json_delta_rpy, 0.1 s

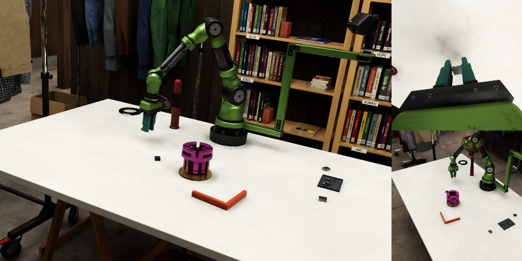R 247 -272 57, 0 -7 -100, 100 -6 0, 25. Camera 1676 620 633, -86 -40 -32, -45 89 9

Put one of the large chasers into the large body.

{"arm": {"position": {"x": 7.6, "y": 13.0, "z": 13.4}, "rotation": {"roll": 3.2, "pitch": -0.7, "yaw": -3.1}, "grip": 0.01}}
